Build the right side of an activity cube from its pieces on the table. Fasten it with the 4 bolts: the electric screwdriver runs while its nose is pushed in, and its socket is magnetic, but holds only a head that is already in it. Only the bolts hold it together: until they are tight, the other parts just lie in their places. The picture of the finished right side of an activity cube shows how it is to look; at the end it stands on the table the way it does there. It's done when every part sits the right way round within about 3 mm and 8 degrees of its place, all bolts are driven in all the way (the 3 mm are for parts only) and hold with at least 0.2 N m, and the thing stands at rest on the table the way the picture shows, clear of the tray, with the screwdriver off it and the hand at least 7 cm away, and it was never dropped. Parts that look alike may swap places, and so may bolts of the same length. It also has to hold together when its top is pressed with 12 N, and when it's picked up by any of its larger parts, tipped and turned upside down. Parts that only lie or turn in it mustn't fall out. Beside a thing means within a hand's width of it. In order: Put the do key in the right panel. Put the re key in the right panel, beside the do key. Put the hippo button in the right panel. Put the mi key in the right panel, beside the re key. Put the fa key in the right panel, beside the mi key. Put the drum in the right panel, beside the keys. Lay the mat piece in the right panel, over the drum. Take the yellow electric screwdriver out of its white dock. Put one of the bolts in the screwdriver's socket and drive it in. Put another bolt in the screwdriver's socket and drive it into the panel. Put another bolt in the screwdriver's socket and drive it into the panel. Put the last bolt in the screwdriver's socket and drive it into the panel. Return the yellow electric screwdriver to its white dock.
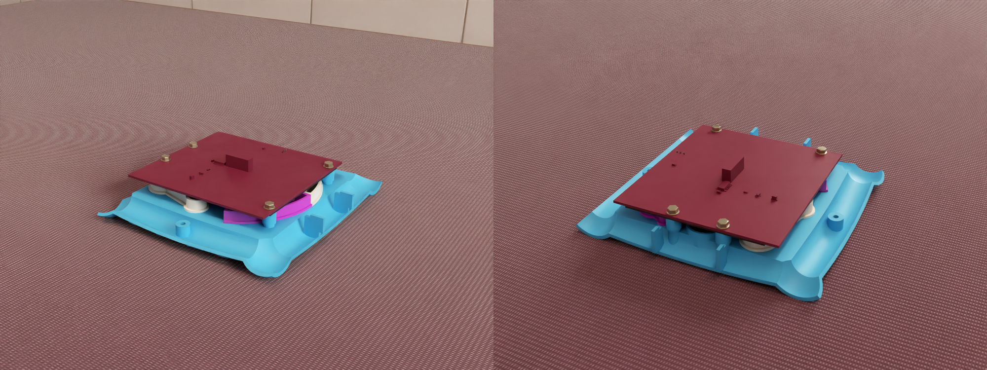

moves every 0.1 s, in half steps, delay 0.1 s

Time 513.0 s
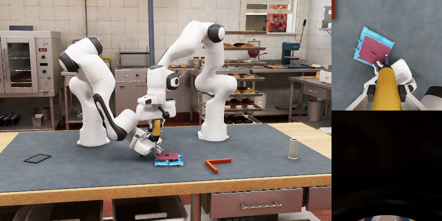C512 R491651684584543468536500593000e394529686 L485616672500600498413499450037e549503751

hold
hold
L503518503
hold
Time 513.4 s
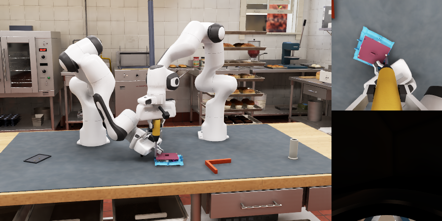C512 R491651684584543468536500593000e394529686 L485616672500600498413499450037e549503751

hold
hold
hold
hold
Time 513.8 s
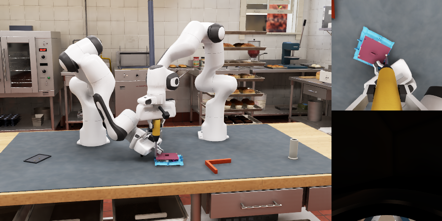C512 R491651684584543468536500593000e394529686 L485616672500600498413499450037e549503751

hold
hold
hold
hold
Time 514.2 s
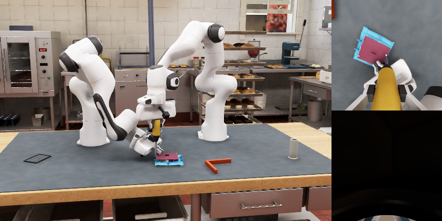C512 R491651684584543468536500593000e394529686 L485616672500600498413499450037e549503751

hold
hold
hold
hold
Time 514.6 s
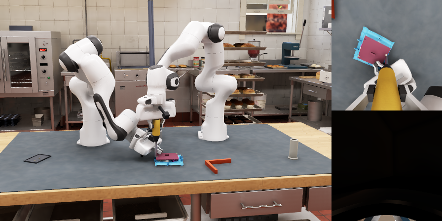C512 R491651684584543468536500593000e394529686 L485616672500600498413499450037e549503751

hold
hold
hold
hold
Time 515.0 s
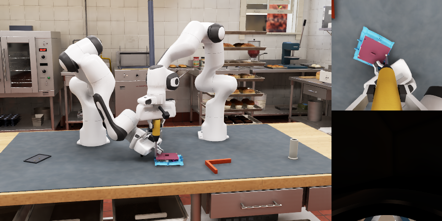C512 R491651684584543468536500593000e394529686 L485616672500600498413499450037e549503751

hold
hold
L503516503
hold
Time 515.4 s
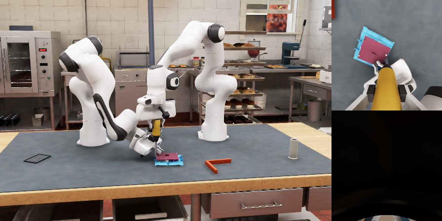C512 R491651684584543468536500593000e394529686 L485616671500600499413499450037e549503750

hold
hold
hold
hold
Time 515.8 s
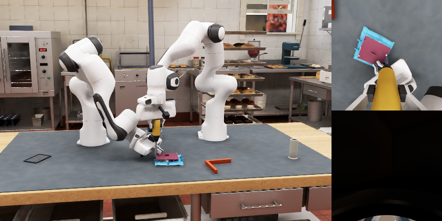C512 R491651684584543468536500593000e394529686 L485616672500600498413499450037e549503751

hold
hold
hold
L501518504
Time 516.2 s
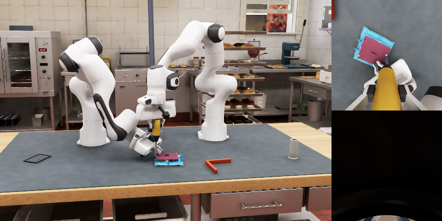C512 R491651684584543468536500593000e394529686 L485616672500600498413499450037e549503751

hold
hold
hold
hold
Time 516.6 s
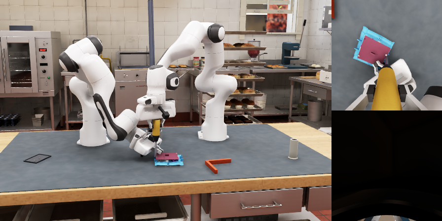C512 R491651684584543468536500593000e394529686 L485616672500600498413499450037e549503751

hold
hold
hold
hold
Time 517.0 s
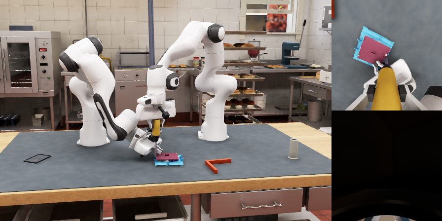C512 R491651684584543468536500593000e394529686 L485616672500600498413499450037e549503751

hold
hold
hold
hold
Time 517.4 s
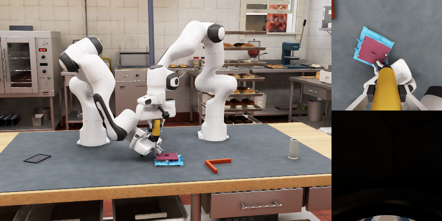C512 R491651684584543468536500593000e394529686 L485616672500600498413499450037e549503751

hold
hold
hold
hold
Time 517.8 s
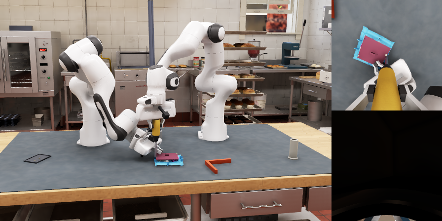C512 R491651684584543468536500593000e394529686 L485616672500600498413499450037e549503751

hold
hold
hold
hold
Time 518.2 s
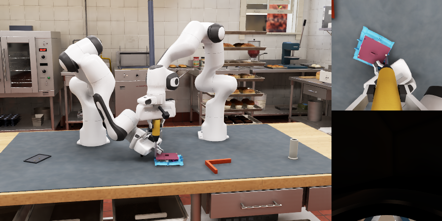C512 R491651684584543468536500593000e394529686 L485616672500600498413499450037e549503751

hold
hold
hold
hold
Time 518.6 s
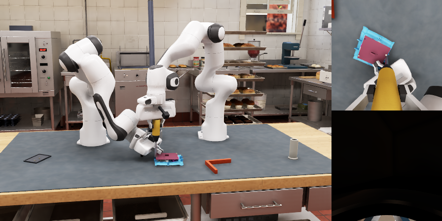C512 R491651684584543468536500593000e394529686 L485616672500600498413499450037e549503751

hold
hold
hold
hold
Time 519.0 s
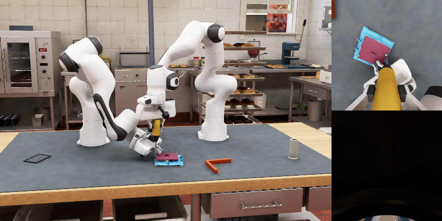C512 R491651684584543468536500593000e394529686 L485616672500600498413499450037e549503751

hold
hold
hold
hold
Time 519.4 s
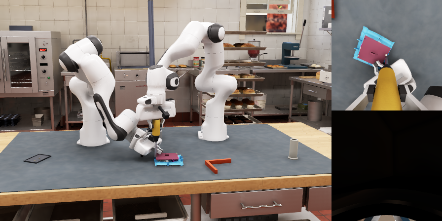C512 R491651684584543468536500593000e394529686 L485616672500600498413499450037e549503751

hold
hold
hold
hold
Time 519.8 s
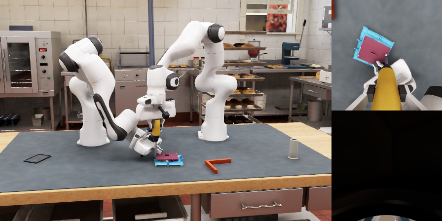C512 R491651684584543468536500593000e394529686 L485616672500600498413499450037e549503751

hold
hold
hold
hold
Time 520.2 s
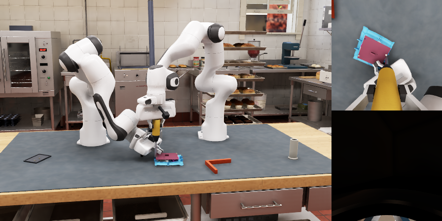C512 R491651684584543468536500593000e394529686 L485616672500600498413499450037e549503751

hold
hold
hold
hold
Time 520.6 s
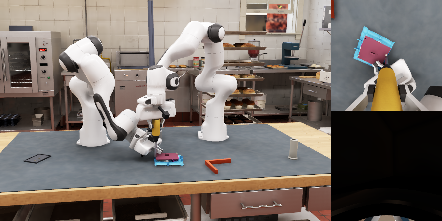C512 R491651684584543468536500593000e394529686 L485616672500600498413499450037e549503751

hold
hold
hold
hold
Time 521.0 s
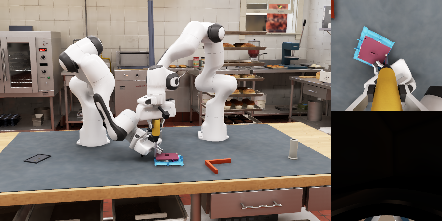C512 R491651684584543468536500593000e394529686 L485616672500600498413499450037e549503751

hold
hold
hold
hold
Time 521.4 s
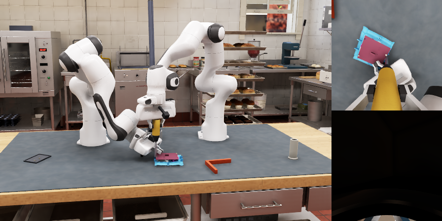C512 R491651684584543468536500593000e394529686 L485616672500600498413499450037e549503751

hold
hold
hold
hold
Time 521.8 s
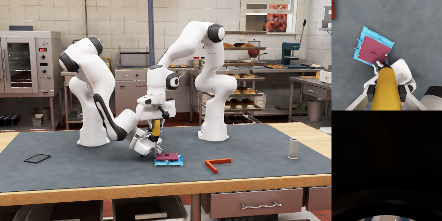C512 R491651684584543468536500593000e394529686 L485616672500600498413499450037e549503751

hold
hold
hold
hold
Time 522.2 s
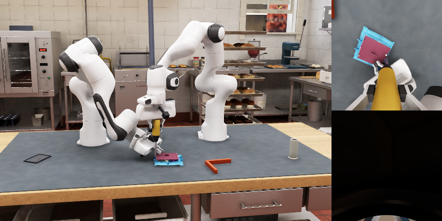C512 R491651684584543468536500593000e394529686 L485616672500600498413499450037e549503751

L503516503
L502512502
L502508502
L500502502
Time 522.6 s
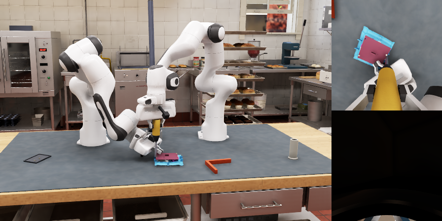C512 R491651684584543468536500593000e394529686 L485616672500600499413499450037e549503751

L501500504
L501498504
L503498503
L501496504
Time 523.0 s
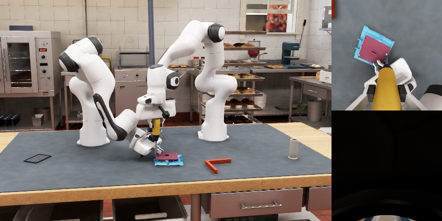C512 R491651684584543468536500593000e394529686 L485615672500600499413499451037e549503751

L500494502
L500488500
L500480500
L500478500
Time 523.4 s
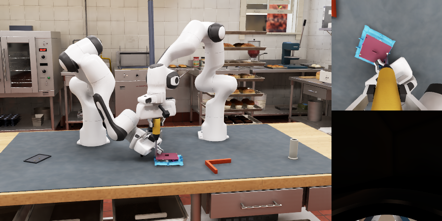C512 R491651684584543468536500593000e394529686 L485614673500600499413500451037e550502752

L500482498
L500488498
hold
hold
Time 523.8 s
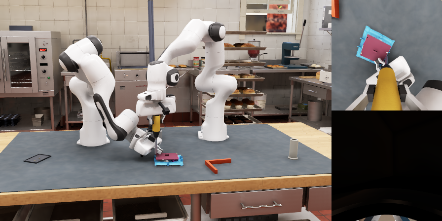C512 R491651684584543468536500593000e394529686 L485611673500600499413499450037e550502753

hold
hold
hold
hold
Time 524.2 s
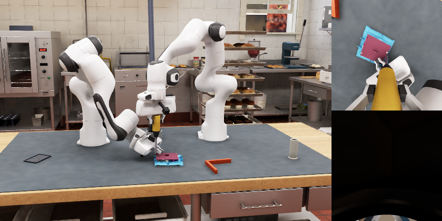C512 R491651684584543468536500593000e394529686 L485611673500600499413499450037e550502754

hold
hold
hold
hold
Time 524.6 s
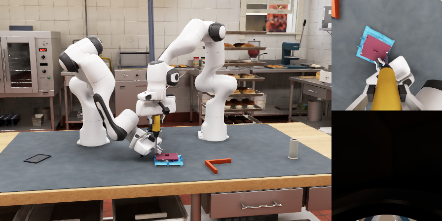C512 R491651684584543468536500593000e394529686 L485611673500600499413499450037e550502754

hold
hold
hold
hold
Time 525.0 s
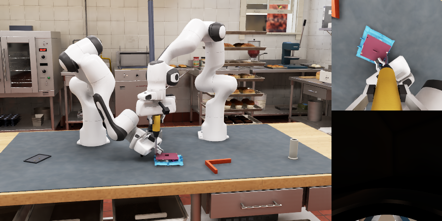C512 R491651684584543468536500593000e394529686 L485611673500600499413499450037e550502754

hold
hold
hold
hold
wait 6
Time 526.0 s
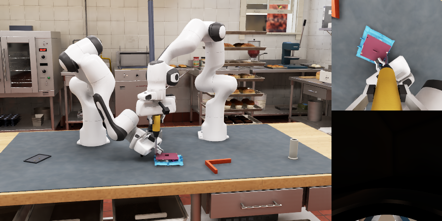C512 R491651684584543468536500593000e394529686 L485611673500600499413499450037e550502754

hold
hold
hold
hold
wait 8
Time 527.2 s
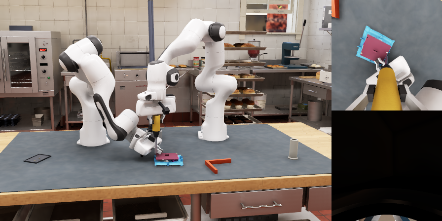C512 R491651684584543468536500593000e394529686 L485611673500600499413499450037e550502754

hold
hold
hold
hold
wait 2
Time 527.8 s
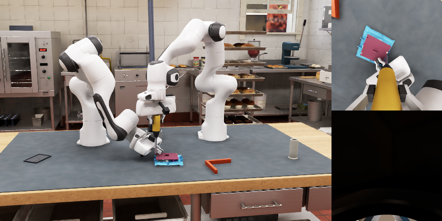C512 R491651684584543468536500593000e394529686 L485611673500600499413499450037e550502754

hold
hold
hold
hold
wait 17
